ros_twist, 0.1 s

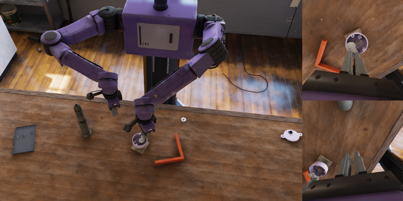R 440 -167 866, 0 1 -100, -86 -50 -1, 15. L 537 -3 852, 0 0 -100, -82 -57 0, 10. Base. Camera 1179 113 1923, -61 -9 -79, -14 99 0

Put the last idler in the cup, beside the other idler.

right_twist: {linear: {x: 0.000, y: 0.000, z: 0.000}, angular: {x: 0.00, y: 0.00, z: 0.00}}
right_gripper: {position: 0.015}
left_twist: {linear: {x: 0.000, y: 0.000, z: 0.000}, angular: {x: 0.00, y: 0.00, z: 0.00}}
left_gripper: {position: 0.008}
cmd_vel: {linear: {x: 0.000, y: 0.000}, angular: {z: 0.00}}
